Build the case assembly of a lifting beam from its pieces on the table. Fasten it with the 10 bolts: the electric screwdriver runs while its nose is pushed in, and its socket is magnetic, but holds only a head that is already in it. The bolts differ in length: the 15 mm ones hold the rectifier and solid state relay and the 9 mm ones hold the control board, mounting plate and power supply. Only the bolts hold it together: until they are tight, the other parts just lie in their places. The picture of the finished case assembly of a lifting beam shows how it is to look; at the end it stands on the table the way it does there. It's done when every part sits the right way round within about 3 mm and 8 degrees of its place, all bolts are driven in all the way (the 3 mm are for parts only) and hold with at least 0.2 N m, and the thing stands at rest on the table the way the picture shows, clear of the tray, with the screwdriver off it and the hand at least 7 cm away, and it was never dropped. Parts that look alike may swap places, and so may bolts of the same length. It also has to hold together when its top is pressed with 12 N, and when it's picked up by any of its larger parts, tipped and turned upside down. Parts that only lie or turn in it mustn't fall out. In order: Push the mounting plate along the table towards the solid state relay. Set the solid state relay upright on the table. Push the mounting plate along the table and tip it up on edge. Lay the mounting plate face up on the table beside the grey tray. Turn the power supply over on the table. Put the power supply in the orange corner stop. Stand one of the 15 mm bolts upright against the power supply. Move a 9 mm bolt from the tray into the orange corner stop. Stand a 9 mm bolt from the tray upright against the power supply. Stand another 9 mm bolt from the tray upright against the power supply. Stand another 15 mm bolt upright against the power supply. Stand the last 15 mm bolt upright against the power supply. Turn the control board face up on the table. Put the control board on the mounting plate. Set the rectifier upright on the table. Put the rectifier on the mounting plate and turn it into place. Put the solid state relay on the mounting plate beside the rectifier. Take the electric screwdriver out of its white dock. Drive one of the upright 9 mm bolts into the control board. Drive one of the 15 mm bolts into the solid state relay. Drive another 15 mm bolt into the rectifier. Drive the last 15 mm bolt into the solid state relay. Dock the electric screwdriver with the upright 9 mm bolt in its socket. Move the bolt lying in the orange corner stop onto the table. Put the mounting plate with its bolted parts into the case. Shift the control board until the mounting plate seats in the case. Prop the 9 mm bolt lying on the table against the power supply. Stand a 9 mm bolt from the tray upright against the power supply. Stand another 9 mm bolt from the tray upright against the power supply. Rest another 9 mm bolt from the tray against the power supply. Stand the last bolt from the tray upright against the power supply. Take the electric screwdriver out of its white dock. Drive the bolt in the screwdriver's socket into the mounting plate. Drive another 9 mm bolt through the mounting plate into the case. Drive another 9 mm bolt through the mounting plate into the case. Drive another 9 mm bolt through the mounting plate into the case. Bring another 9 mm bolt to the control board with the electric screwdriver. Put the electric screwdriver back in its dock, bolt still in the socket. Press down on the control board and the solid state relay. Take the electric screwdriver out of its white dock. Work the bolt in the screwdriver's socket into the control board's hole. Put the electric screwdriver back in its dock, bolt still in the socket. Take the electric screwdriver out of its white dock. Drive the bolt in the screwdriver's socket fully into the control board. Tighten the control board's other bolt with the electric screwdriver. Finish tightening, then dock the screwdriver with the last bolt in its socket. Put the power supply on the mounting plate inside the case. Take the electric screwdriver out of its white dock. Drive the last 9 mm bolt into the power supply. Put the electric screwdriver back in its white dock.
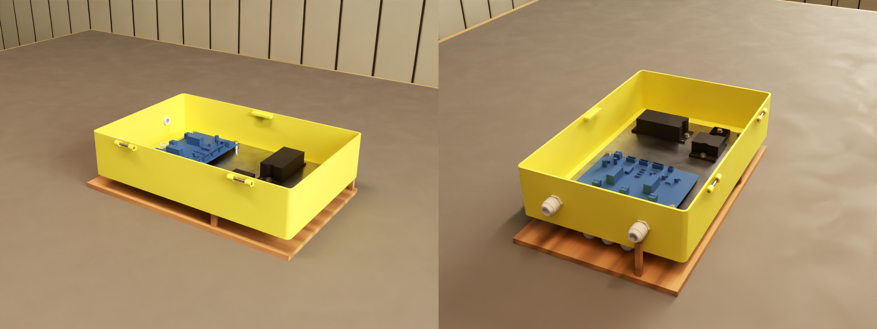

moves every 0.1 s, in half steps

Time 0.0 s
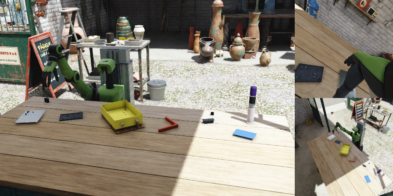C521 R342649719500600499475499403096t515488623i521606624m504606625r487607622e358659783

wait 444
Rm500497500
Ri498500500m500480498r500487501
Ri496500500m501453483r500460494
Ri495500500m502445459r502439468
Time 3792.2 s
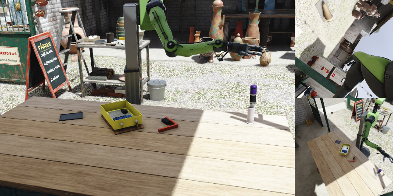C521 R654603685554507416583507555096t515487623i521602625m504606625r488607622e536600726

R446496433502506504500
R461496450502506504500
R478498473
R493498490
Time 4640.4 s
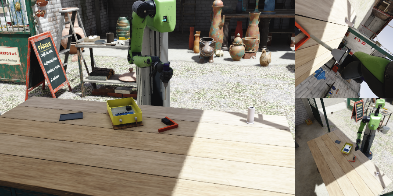C521 R527633672483510402597520485000t537565602i520535572m505534571r491530567e474628786

R515498504503500501500 B500500588
R511498504 B500500588
R506498504 B500500589
B500500588
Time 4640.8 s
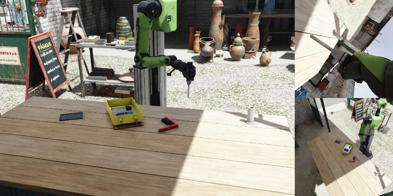C521 R566633679508510401597520510000t537565602i520535572m505534571r491530567e487628777

B500500586
R495498503 B500500583
R487498500 B500500580
R483498497501500497500 B500500577
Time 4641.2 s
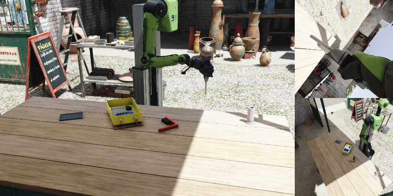C521 R597633693531510406592520533000t537565602i519535572m505534571r491530567e497628770

R480498494 B500500572
R476500491 B500500567
R474498488501498497500 B500500561
R473498486 B500500556
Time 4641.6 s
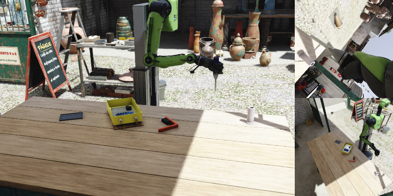C521 R615633707549509414585518550000t537565602i519535572m505534571r491530567e503627762

R472498482502498499500 B500500550
R473496480503498501500 B500500542
R472496478503498501500t498506496 B500500535
R474498477504498503500r499512484 B500500528
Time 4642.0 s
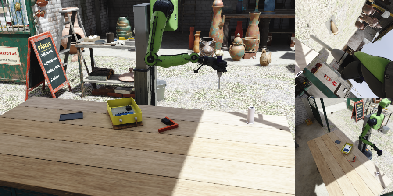C521 R623633714560510421577518561000t537565602i520535572m505534571r491530567e505624752

R475498476504498503500 B500500521
R480498476504498503500 B500500512
R480498476504498505500i503510482 B499500505
R482498475 B494500501
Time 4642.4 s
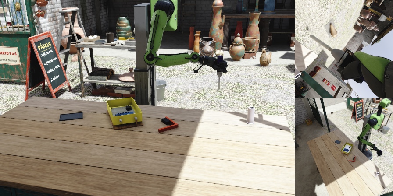C521 R623633713563513424574518565000t537565601i520535572m505534571r491530567e503620743

R484498481504500503500 B486500500
R487498491504500503500 B475500499
R488496499i502510482 B465500499
B455500500
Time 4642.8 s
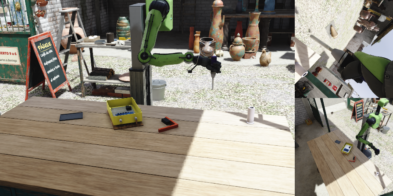C521 R611633713563514424574518565000t537565601i520535572m505534571r491530567e493617741

B448500500
Rt497506497 B441500500
B435500500
B431500500
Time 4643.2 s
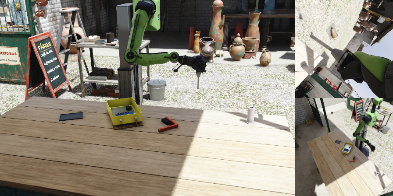C521 R587633719563514424574518565000t537565602i520535572m505534571r491530567e470617748

B429500500
B428500500
B428500500
B431500500
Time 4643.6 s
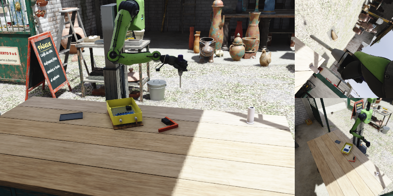C521 R558633727563514424574518565000t537565602i520535572m505534571r491530567e441617755

Rm500509486 B435500500
B440500500
B446500500
B453500501
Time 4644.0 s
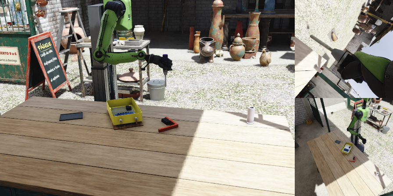C521 R534633734563514424574518565000t537565602i520535572m505534571r491530567e417617762

B462500501
B472500500
B483500500
B493500499
